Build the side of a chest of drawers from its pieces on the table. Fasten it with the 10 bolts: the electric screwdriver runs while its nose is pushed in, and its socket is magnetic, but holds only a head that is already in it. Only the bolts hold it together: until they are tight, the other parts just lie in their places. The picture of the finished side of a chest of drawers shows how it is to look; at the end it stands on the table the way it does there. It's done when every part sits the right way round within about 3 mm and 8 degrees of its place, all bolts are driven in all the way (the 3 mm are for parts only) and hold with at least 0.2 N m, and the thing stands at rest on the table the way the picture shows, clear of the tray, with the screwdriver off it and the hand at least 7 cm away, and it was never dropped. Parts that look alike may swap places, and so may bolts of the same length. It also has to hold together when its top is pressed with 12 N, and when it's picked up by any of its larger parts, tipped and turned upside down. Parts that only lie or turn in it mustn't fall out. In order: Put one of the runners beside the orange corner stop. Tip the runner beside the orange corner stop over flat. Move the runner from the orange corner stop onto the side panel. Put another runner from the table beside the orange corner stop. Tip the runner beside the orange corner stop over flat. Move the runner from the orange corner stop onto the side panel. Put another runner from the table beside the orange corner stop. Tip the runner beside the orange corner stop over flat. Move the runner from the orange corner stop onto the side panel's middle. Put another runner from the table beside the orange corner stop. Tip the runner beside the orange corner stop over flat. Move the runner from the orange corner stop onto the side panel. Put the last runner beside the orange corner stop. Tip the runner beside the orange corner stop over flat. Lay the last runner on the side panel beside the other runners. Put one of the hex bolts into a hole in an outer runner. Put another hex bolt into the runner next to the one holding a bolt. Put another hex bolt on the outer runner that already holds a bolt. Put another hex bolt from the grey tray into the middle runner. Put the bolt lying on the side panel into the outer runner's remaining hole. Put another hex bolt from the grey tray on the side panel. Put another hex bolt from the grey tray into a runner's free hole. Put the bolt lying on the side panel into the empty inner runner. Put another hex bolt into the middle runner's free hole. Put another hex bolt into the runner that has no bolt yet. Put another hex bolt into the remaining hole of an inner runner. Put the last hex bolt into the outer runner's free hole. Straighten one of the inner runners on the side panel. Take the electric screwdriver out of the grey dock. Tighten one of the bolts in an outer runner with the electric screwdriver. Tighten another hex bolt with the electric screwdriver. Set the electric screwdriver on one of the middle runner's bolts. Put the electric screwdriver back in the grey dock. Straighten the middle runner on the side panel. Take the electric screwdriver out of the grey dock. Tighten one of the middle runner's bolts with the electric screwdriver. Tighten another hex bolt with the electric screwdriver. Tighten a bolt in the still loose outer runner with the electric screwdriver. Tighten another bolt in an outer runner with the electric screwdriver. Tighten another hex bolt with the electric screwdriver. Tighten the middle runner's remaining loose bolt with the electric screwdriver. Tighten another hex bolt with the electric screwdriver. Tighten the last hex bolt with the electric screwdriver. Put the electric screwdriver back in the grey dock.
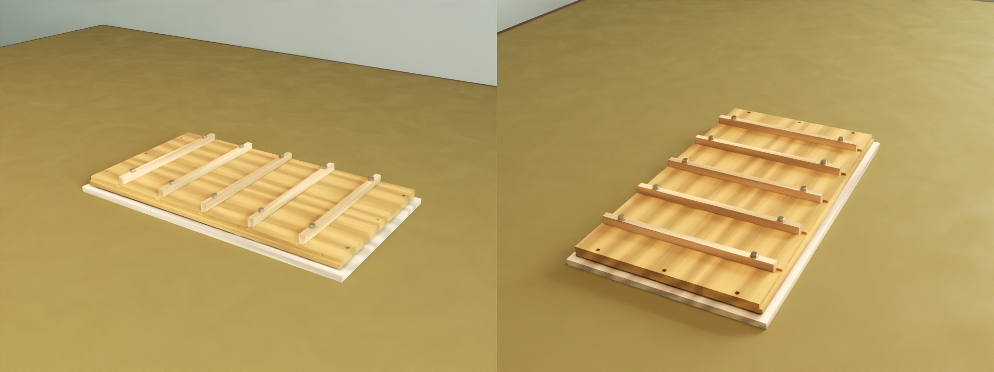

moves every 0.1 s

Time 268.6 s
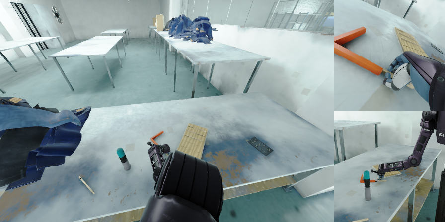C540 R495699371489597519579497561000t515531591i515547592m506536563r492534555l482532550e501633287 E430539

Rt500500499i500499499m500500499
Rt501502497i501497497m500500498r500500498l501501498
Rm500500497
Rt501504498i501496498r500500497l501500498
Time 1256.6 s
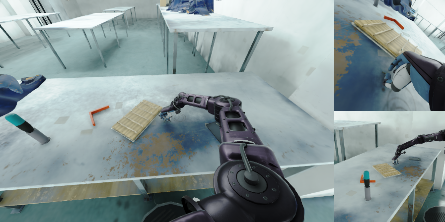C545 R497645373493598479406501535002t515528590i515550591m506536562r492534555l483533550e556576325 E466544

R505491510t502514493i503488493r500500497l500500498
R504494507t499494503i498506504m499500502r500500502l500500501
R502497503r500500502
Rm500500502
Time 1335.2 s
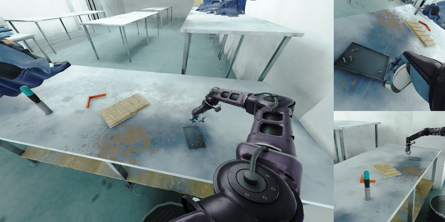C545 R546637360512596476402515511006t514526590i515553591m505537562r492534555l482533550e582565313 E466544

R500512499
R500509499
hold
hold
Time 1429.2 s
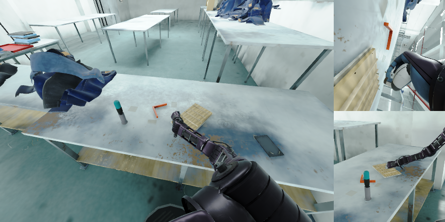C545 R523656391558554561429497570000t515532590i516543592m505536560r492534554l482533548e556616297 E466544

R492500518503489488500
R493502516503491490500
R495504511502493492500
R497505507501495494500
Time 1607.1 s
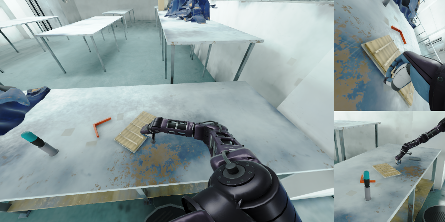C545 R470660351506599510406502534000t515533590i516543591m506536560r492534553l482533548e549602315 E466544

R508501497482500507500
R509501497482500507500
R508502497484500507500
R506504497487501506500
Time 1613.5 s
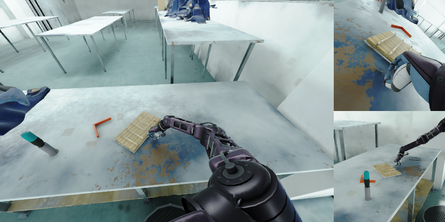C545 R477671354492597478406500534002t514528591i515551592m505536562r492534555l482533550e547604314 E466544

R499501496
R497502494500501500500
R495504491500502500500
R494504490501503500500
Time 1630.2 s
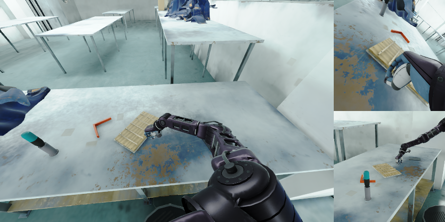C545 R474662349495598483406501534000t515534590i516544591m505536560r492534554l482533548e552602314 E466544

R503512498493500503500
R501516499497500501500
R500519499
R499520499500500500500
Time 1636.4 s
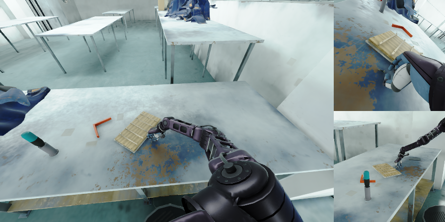C545 R476672352493597479406501535003t514528591i515551592m505537563r492534555l482533550e547606312 E466544

R494504491500502500500
R495504492
R495505493500501500500
R497505496
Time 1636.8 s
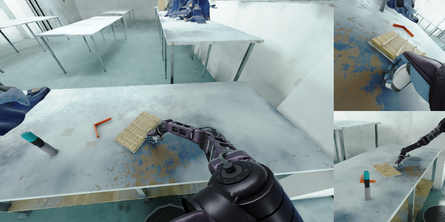C545 R474675349492597479407501537003t514528591i515551592m505537563r492534555l482533550e546607311 E466544

R498504497
R499503498
R500503498
R500501499
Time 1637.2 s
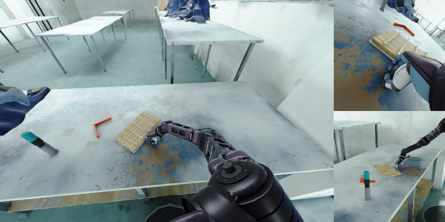C545 R474676349492597479407501537003t514528591i515551592m505537563r492534555l482533550e546608310 E466544

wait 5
R500500499
R500501499t500505500i500495500
hold
Ri501495500
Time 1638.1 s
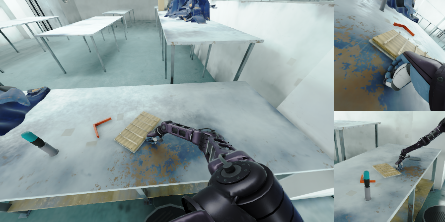C545 R474676349492597479407501537000t515532590i515547592m506537562r492534555l482533550e546608311 E466544

Rt500503500i501495500
hold
Rt500498500i499500500
R499501499t500500499i500498499m500500499r500500499l500500499
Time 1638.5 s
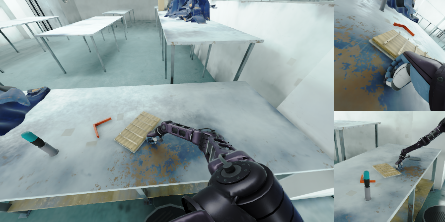C545 R474676349492597479407501537000t515533590i516545592m506537562r492534555l482533550e546608310 E466544

Rt500501499m500500497r500500498l500500498
Rt500502499
Rm500500497r500500498l501500498
Rr500500498
Rm500500498l500501499
hold
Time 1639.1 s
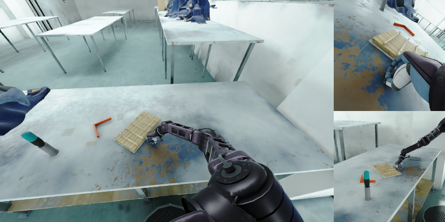C545 R474676349492597479407501537000t515532590i516544591m506537558r492534552l482533547e545608310 E466544

Rr500500499
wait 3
Re498510491
R500500499
R501497499
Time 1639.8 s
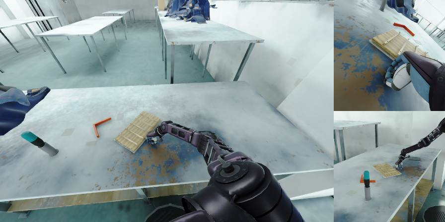C545 R474676349492597479407501537000t514532590i516544591m506537558r492534551l482534547e545611308 E466544

R501493499
R500488499
R499484499m500500501
R499480500r500500501
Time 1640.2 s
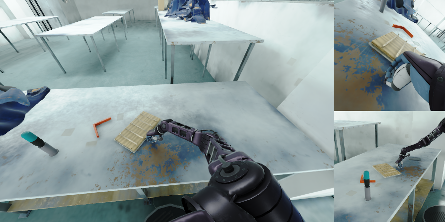C545 R474672349492597479407501537000t514533590i516544592m506537558r492534551l482534547e547609309 E466544

R499477500
R499476500
R498477500
R499480499
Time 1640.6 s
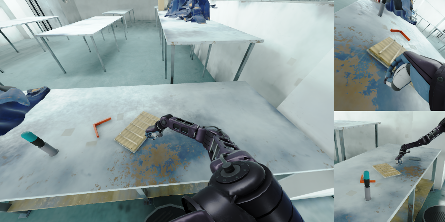C545 R474662349493598479407501537000t514533590i516544592m506537558r492534552l482534547e551606311 E466544

R499485498t501501500
hold
R500498499
hold
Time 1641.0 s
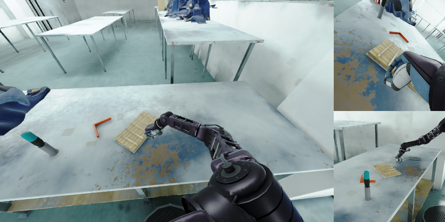C545 R474659349492597479407501537000t515533590i516544592m506537558r492534552l482534547e552605312 E466544

hold
hold
hold
hold
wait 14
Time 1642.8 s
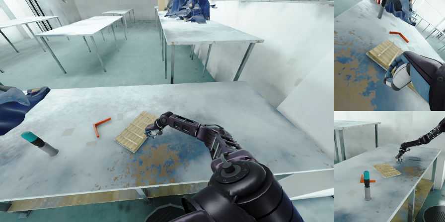C545 R474659349492597479407501537000t515533590i516544592m506537558r492534552l482534547e552605312 E466544

Rt499501500l501499501
R498499500503500499500m500500501
R496499500507500497500r500500501
R494498501510500496500
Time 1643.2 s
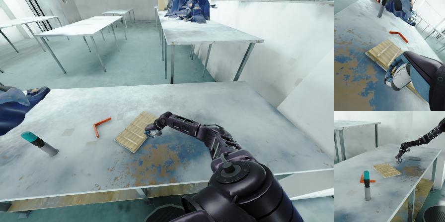C545 R473659349493598482407501537000t514533590i516544592m506537559r492534552l482533548e552605312 E466544

R493498501512500495500
R492498502514500494500m500500501
R491498502516499493500l500500501
R490498502517499492500
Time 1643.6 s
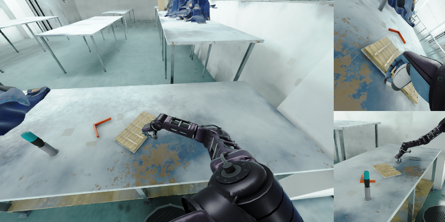C545 R470658351503600503407501537000t514533590i516544592m506537560r492534553l483533548e550606312 E466544

R490498501517500492500r500500501
R490498501517500493500
R491499502517499493500
R491499502517499493500t501500500
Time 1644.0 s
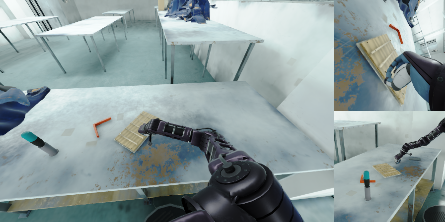C545 R467657353513595527407502536000t514533590i516544592m506537560r492534554l482533549e546609310 E466544

R490499502517499493500
R490499502518499492500
R490499502518500492500
R490499501517500492500
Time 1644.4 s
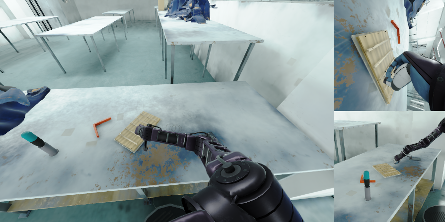C545 R463657355522584550407503536000t515533590i516543592m506537560r492534554l482533549e540612308 E466544

R491500501517500493500
R491501502517499493500
R491501503517499493500
R491501504517499492500
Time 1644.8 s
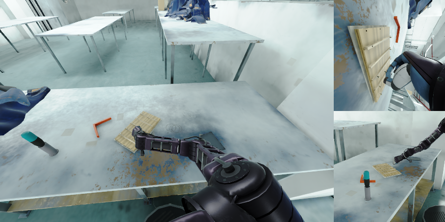C545 R460657357529567568407504536000t515533590i516543592m506537560r492534554l482533549e534616305 E466544

R491501503516500493500
R492502501514500494500
R494503500512499495500
R496505500509499496500t499501500e492501498
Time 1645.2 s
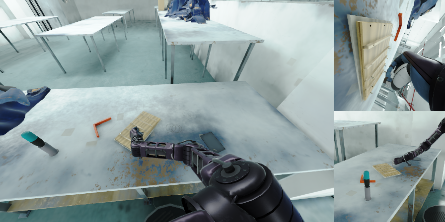C545 R457657358534550579407505537000t515533590i516543592m506537560r492534554l482533549e528618302 E466544

R498506500506500497500
hold
hold
hold
R500500499
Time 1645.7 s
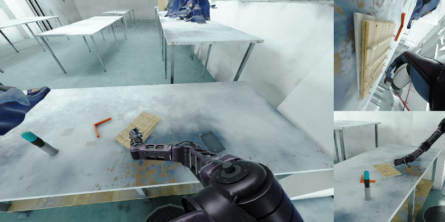C545 R456658359535543583407505537000t514533590i516544592m506537560r492534554l482533549e526618302 E466544

R500500499501500500500
hold
hold
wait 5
Rt501500500
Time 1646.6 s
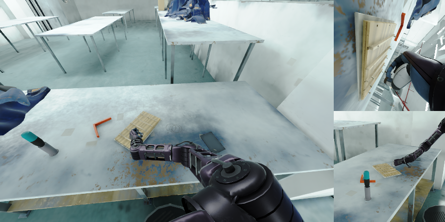C545 R457658359535543583407505537000t514533590i516544592m506537560r492534554l482533549e526618301 E466544

hold
hold
Rt500501499
hold
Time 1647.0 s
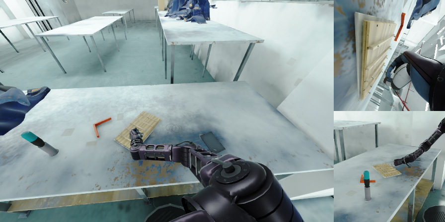C545 R457658359535543583407505537000t515533591i516543592m506537560r492534554l482533549e526618301 E466544

hold
hold
hold
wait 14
R500502499
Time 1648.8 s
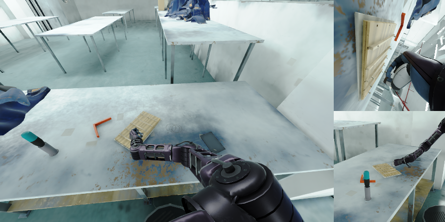C545 R457658359535543583407505537000t515533590i516543592m506537560r492534554l482533549e526618301 E466544

R499506499
R499510498500500501500
R499512498
R499511499501500501500
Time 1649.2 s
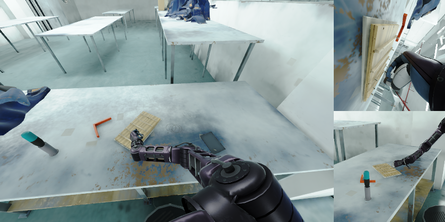C545 R456662358535543583407504537000t515533590i516543592m506537560r492534554l482533549e525619300 E466544

R499510499
R499508498
R499505499
hold
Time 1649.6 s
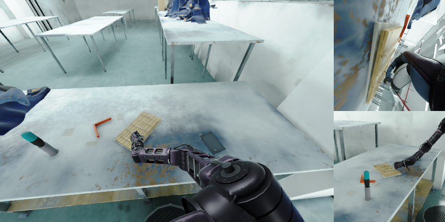C545 R456666358535543583407504537000t515533590i516543592m506537560r492534554l482533549e523620299 E466544

hold
hold
hold
hold
R500500499
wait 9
R500501498
R501503497
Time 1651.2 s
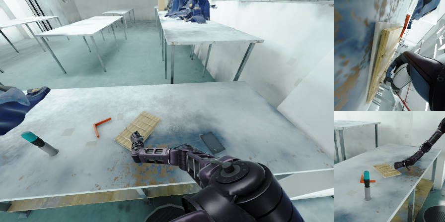C545 R456666358535543583407503537000t515533590i516543592m506537560r492534554l482533549e523620299 E466544

hold
hold
Rt500501500
hold
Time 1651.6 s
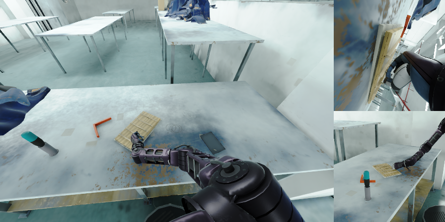C545 R457667358535543583407503537000t515533590i516544592m506537560r492534554l482533549e524620298 E466544

hold
hold
hold
hold
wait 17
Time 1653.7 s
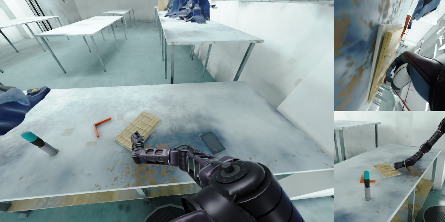C545 R457667358535543583407503537000t515533590i516543592m506537560r492534554l482533549e524620298 E466544

R499497500
R499494500r500500499
R500489500
R500485499499500501500
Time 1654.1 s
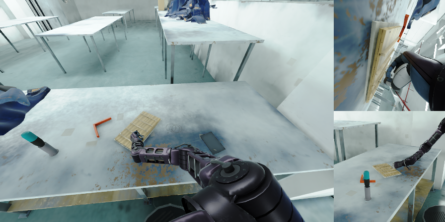C545 R457664358535543583407503537000t515533590i516543592m506537560r492534553l482533549e524620299 E466544

R501483497497500501500
R502484496494500502500l500500499
R504490494489500505500
R505495493485500507500
